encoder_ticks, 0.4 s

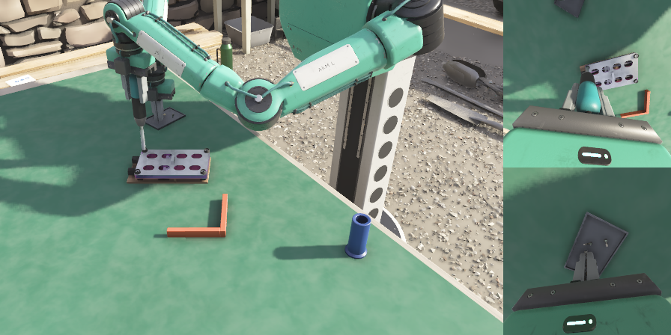R joints 90 62 -119 116 -104 64 -172, 474 -333 775, 0 0 -100, -75 66 0, 2. L joints 67 -13 -53 69 49 -115 94, 599 -156 962, 1 -1 -100, -50 86 -2, 33. Torso joints 601. Base. Camera 975 886 1527, -46 -66 -59, -82 57 0
3074,2756,693,3364,868,2780,92,2,2809,1902,1445,2832,2602,740,3117,33,601,0,0,2048

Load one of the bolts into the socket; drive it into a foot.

3074,2756,693,3364,868,2780,92,0,2812,1896,1446,2817,2607,731,3115,24,600,0,0,2048
